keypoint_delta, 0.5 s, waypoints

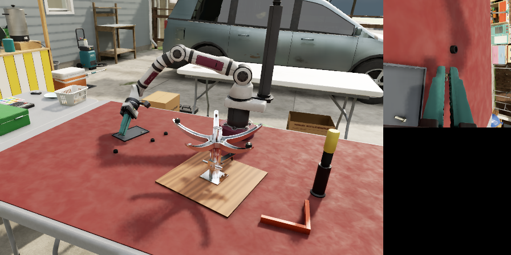R -288 510 1092, -13 54 -83, -37 -81 -46, 6. Camera 557, 1 40 92, 100 -3 0

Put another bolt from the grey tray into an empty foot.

R511507471455456482440476510
